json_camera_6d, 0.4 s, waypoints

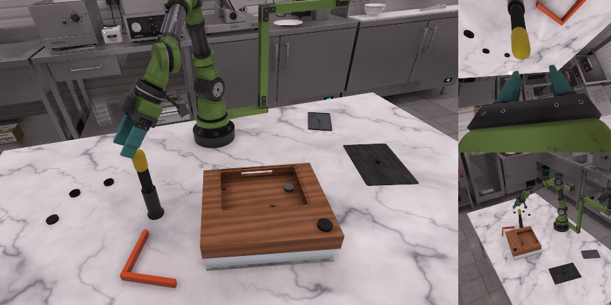R -240 -16 621, -47 86 17, 53 43 -73, 58. Camera 592, -5 -81 -58
{"arm": {"position": [-0.240, -0.016, 0.621], "rotation": [0.701, 0.255, 0.666, 0.532, 0.434, -0.727], "gripper": 0.058}}

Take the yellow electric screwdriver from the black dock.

{"arm": {"position": [-0.230, 0.006, 0.662], "rotation": [0.714, 0.173, 0.679, 0.550, 0.462, -0.696], "gripper": 0.058}}
